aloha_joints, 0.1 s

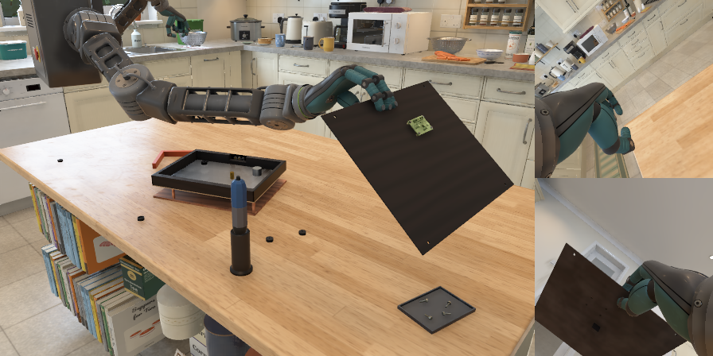R joints -8 67 36 47 -71 -26 118, 308 -1059 352, 20 -92 -33, 14 -31 94, 0, tips 18 45 122, 22 56 125, 5 55 125, -13 53 123. L joints 50 58 -21 120 55 -105 44, 509 331 360, 0 0 -100, -99 -17 0, 16, tips 17 -25 107, 17 -68 107, 6 -43 74, -10 -41 66. Torso joints 321. Base. Camera -241 -1556 521, 50 78 -38, 84 -54 -1
[0.873, 1.004, -0.371, 2.096, 0.960, -1.824, 0.764, 0.16, 0.017, -0.025, 0.107, 0.017, -0.068, 0.107, 0.006, -0.043, 0.074, -0.010, -0.041, 0.066, -0.138, 1.169, 0.633, 0.812, -1.244, -0.455, 2.062, 0.00, 0.018, 0.045, 0.122, 0.022, 0.056, 0.125, 0.005, 0.055, 0.125, -0.013, 0.053, 0.123, 0.321, 0.000, 0.000, 0.000]

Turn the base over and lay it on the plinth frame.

[0.873, 1.004, -0.372, 2.095, 0.960, -1.825, 0.764, 0.16, 0.017, -0.025, 0.107, 0.017, -0.068, 0.107, 0.006, -0.043, 0.074, -0.010, -0.041, 0.066, -0.121, 1.224, 0.546, 0.707, -1.379, -0.458, 2.291, 0.00, 0.018, 0.069, 0.109, 0.019, 0.034, 0.114, 0.005, 0.049, 0.122, -0.013, 0.051, 0.122, 0.321, 0.000, 0.000, 0.000]
